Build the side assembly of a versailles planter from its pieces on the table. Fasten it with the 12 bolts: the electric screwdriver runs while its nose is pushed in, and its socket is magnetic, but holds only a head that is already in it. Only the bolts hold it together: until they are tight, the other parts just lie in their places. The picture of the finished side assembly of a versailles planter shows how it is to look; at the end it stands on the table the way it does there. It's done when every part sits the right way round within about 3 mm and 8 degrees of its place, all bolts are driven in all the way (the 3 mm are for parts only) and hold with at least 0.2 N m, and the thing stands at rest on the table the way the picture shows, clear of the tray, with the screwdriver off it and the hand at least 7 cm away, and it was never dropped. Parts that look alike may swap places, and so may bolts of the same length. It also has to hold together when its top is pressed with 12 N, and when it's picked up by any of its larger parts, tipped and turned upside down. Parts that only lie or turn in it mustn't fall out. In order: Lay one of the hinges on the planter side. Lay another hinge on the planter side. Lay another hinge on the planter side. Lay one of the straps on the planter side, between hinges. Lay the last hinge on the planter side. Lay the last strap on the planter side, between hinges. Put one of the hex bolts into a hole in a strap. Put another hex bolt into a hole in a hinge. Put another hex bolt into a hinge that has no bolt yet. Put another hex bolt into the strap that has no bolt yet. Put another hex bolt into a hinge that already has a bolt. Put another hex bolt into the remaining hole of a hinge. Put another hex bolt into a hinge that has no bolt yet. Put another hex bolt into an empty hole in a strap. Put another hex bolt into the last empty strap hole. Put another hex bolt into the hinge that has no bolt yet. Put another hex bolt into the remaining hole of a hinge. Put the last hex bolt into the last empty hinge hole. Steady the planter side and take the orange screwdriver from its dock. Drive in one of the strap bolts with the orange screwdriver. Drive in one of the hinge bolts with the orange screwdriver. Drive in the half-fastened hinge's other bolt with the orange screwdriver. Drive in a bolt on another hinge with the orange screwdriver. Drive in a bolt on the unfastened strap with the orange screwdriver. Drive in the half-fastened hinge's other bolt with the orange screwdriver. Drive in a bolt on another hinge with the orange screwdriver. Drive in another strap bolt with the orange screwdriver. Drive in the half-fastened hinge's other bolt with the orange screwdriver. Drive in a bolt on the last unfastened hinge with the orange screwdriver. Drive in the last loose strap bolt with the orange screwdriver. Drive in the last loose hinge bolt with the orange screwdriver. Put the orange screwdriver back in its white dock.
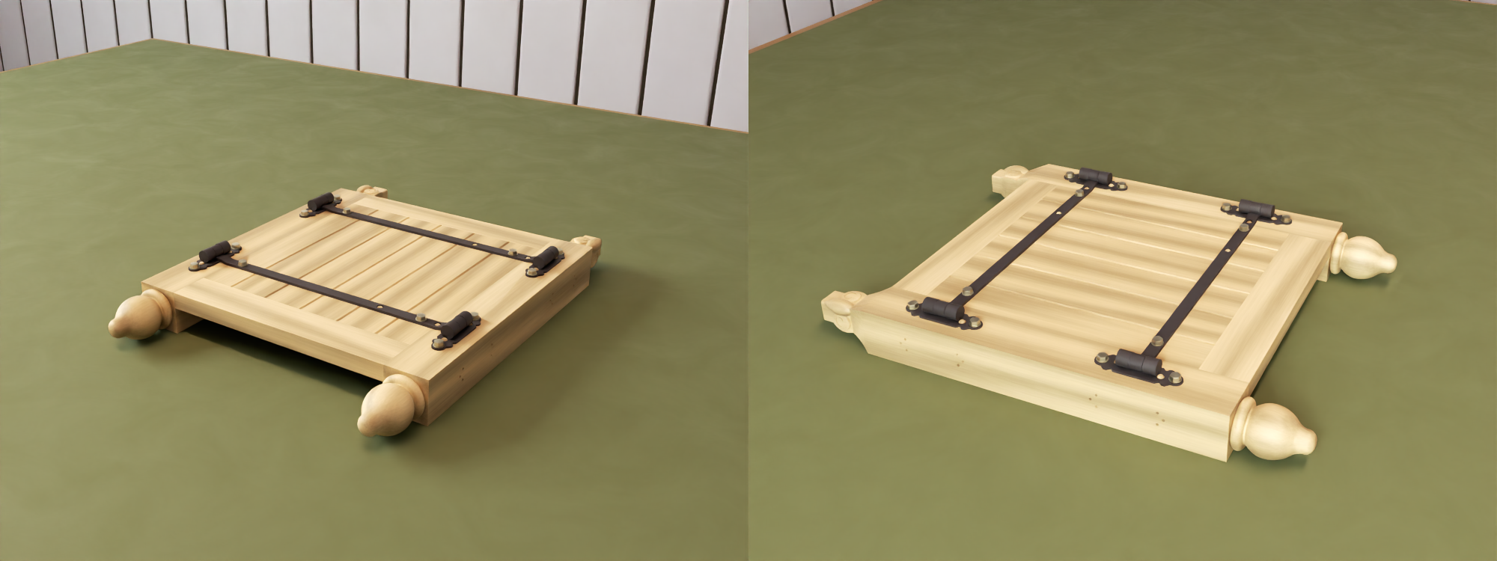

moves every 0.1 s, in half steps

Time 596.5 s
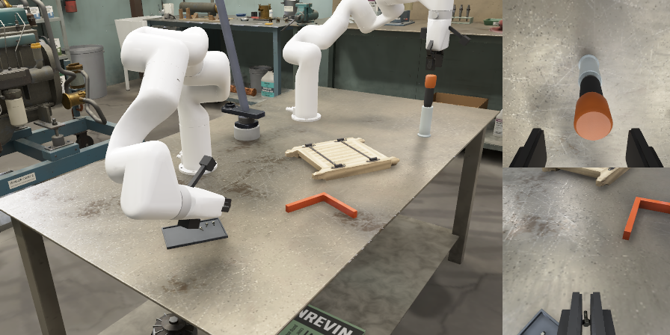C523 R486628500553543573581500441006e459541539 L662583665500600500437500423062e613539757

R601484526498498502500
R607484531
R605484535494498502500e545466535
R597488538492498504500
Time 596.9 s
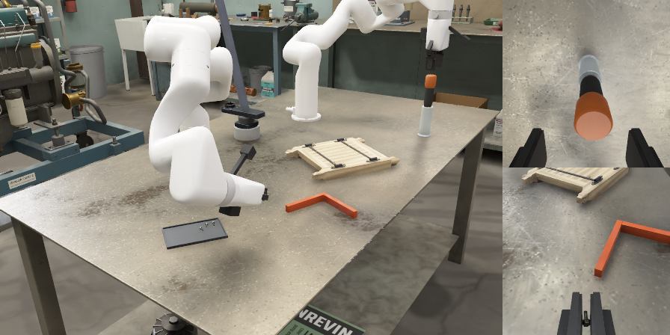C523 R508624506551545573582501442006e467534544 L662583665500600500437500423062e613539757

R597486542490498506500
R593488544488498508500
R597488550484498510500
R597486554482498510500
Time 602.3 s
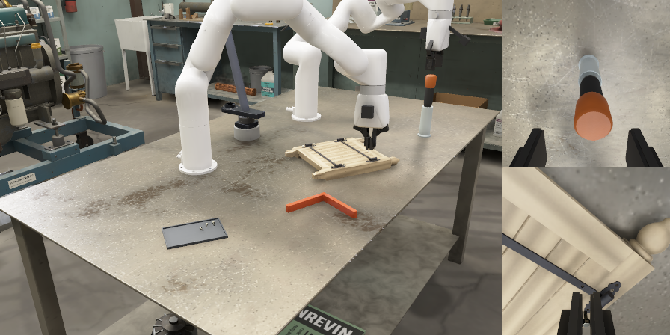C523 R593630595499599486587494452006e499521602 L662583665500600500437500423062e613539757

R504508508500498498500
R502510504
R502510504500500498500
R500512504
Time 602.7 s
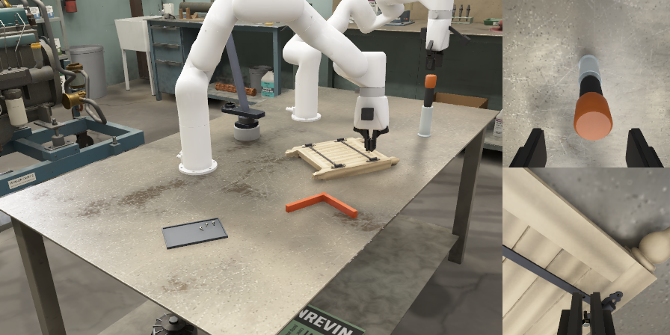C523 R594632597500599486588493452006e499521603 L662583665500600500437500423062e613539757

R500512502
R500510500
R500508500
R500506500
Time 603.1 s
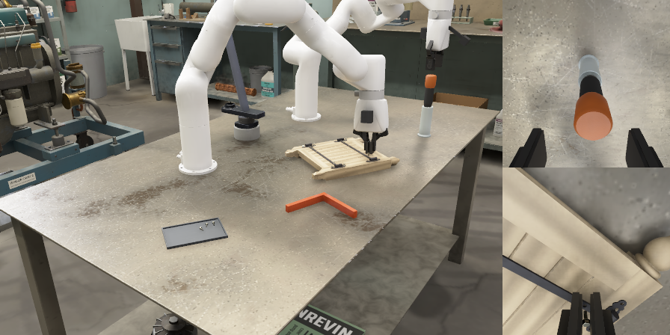C523 R594634597500599486588493452006e500522603 L662583665500600500437500423062e613539757

R500504502
hold
R500502500
hold
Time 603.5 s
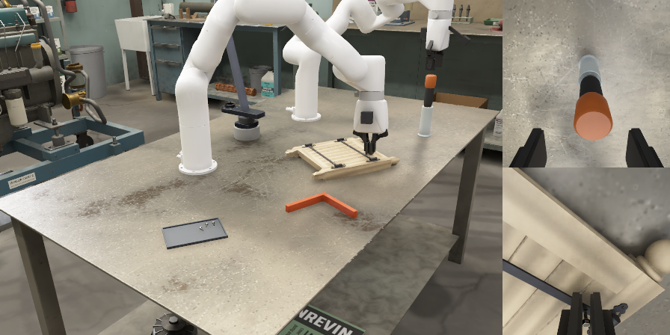C523 R594635597500599486588493452006e501522603 L662583665500600500437500423062e613539757

hold
R500502500
hold
R500502500
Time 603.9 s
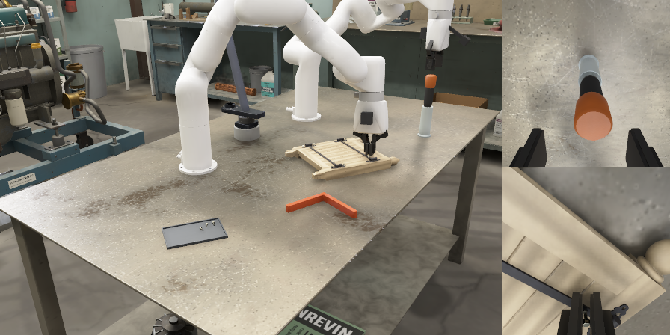C523 R593635597500599486587493452006e501522603 L662583665500600500437500423062e613539757

R500502500
R502504500
R502504500
R502504500
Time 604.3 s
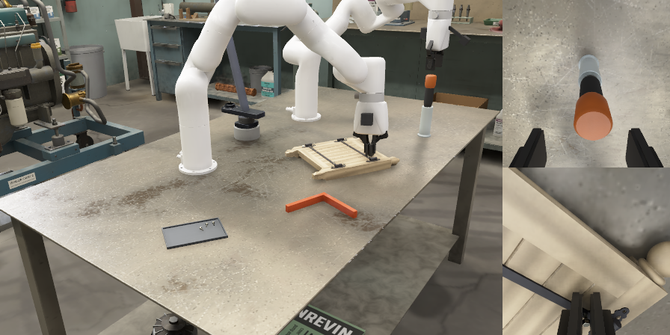C523 R594636597500599486588493452006e501523603 L662583665500600500437500423062e613539757

hold
R500504500
R500506500
hold
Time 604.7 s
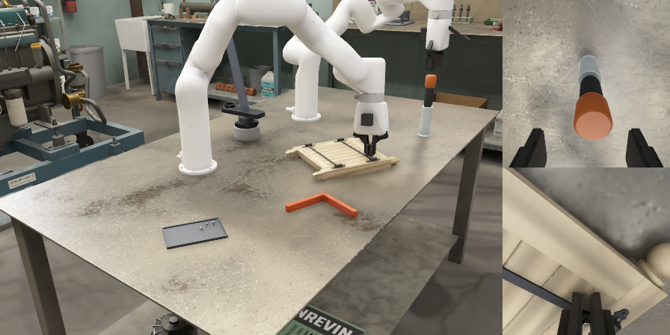C523 R594636597500599486587493452006e501523603 L662583665500600500437500423062e613539757

R500500500
hold
hold
hold
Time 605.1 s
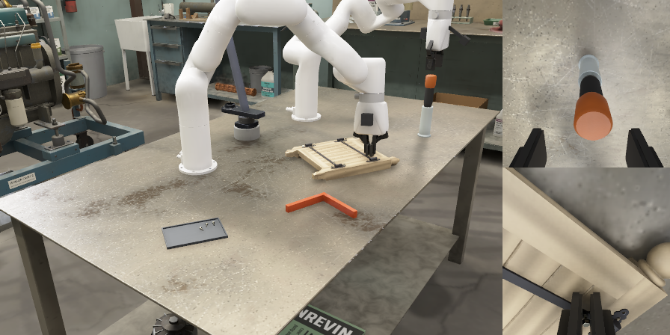C523 R594636597500599486587493452006e501523603 L662583665500600500437500423062e613539757

hold
hold
hold
hold
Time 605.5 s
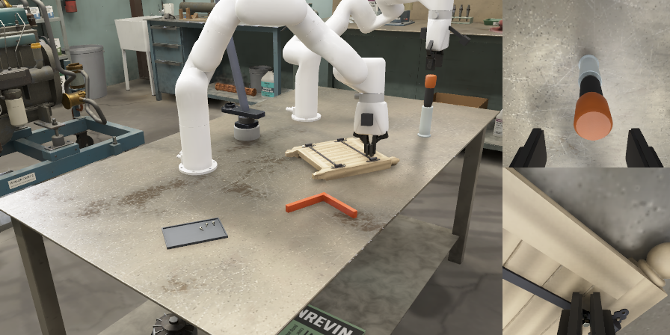C523 R594636597500599486587493452006e501523603 L662583665500600500437500423062e613539757

hold
hold
hold
hold
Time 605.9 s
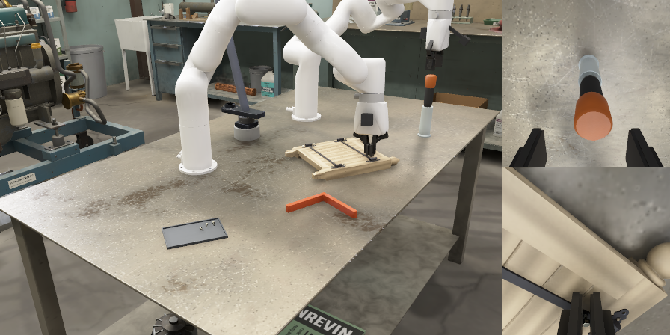C523 R594636597500599486587493452006e501523603 L662583665500600500437500423062e613539757

hold
hold
hold
hold
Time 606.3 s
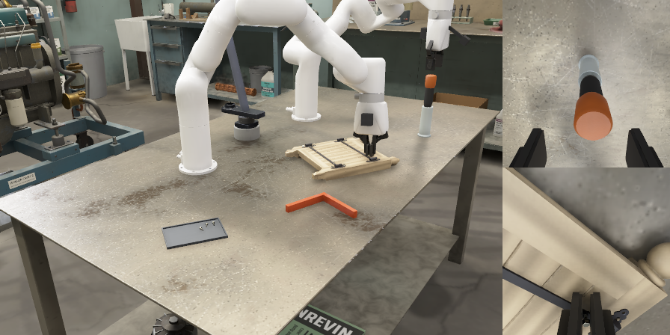C523 R594636597500599486588493452006e501523603 L662583665500600500437500423062e613539757

hold
hold
hold
hold
hold
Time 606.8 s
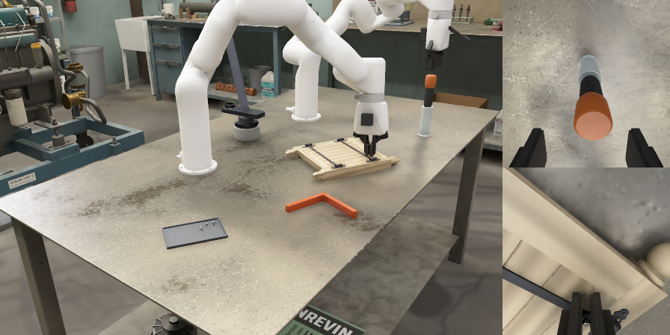C523 R594636597500599486588493452006e501523603 L662583665500600500437500423062e613539757

hold
hold
hold
hold
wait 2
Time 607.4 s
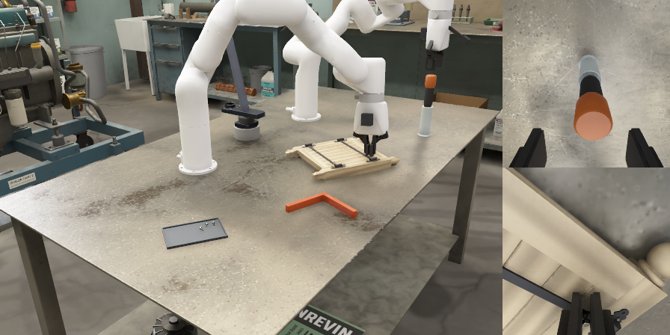C523 R594636597500599486587493452006e501523603 L662583665500600500437500423062e613539757

hold
hold
hold
hold
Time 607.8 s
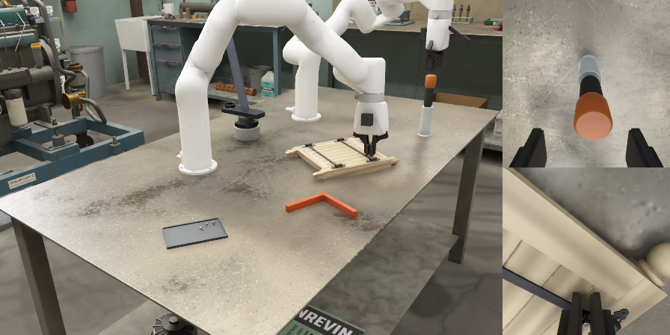C523 R594636597500599486588493452006e501523603 L662583665500600500437500423062e613539757

hold
hold
hold
hold
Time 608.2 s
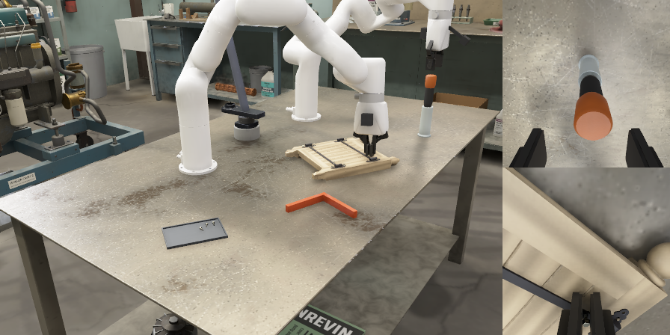C523 R594636597500599486588493452006e501523603 L662583665500600500437500423062e613539757

hold
hold
hold
hold
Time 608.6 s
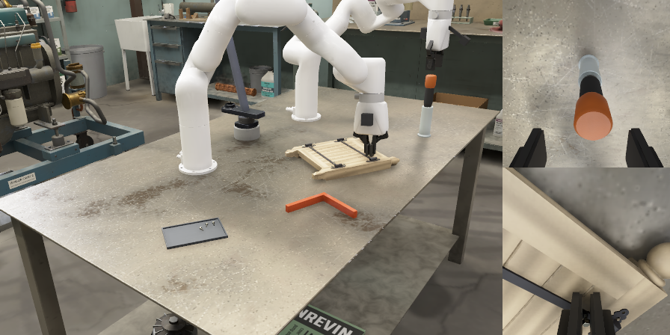C523 R594636597500599486588493452006e501523603 L662583665500600500437500423062e613539757

hold
hold
hold
hold
hold
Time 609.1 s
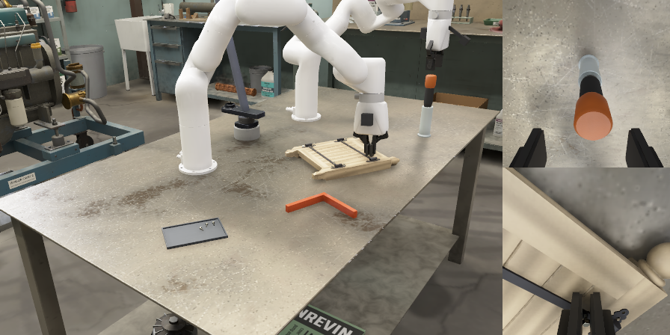C523 R594636597500599486588493452006e501523603 L662583665500600500437500423062e613539757

hold
hold
hold
hold
